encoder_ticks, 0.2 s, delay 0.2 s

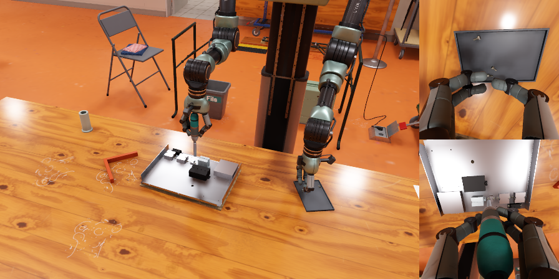R joints 2 -2 92 -4 -93 94, 436 -235 161, 2 -3 -100, -6 -100 3, 19, tips 0 -18 145, 12 20 146, -12 16 146. L joints 12 -7 54 -7 -66 -156, 442 171 27, 0 0 -100, 94 33 0, 7, tips 0 12 130, 12 -11 131, -12 -11 131. Torso joints 932. Base. Camera 1380 127 827, -78 -26 -57, -32 95 2
2074,2028,3095,2008,992,3112,19,0,-18,145,12,20,146,-12,16,146,2183,1967,2664,1963,1295,271,7,0,12,130,12,-11,131,-12,-11,131,932,0,0,2048

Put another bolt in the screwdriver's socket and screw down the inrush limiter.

2075,2026,3137,2006,947,3109,4,0,6,134,12,-5,135,-12,1,140,2183,1967,2664,1963,1296,271,7,0,12,130,12,-11,131,-12,-12,131,932,0,0,2048
